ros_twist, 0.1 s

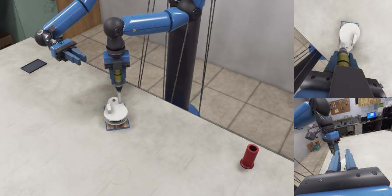R 526 -94 247, 0 99 -11, 100 0 0, 19. L 466 44 175, 0 0 -100, 71 -70 0, 33. Base. Camera 1096 659 818, -61 -46 -65, -60 80 0

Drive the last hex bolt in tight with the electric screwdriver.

right_twist: {linear: {x: 0.000, y: 0.000, z: 0.000}, angular: {x: 0.00, y: 0.00, z: 0.00}}
right_gripper: {position: 0.019}
left_twist: {linear: {x: 0.001, y: -0.003, z: -0.006}, angular: {x: 0.00, y: 0.00, z: 0.00}}
left_gripper: {position: 0.000}
cmd_vel: {linear: {x: 0.000, y: 0.000}, angular: {z: 0.00}}
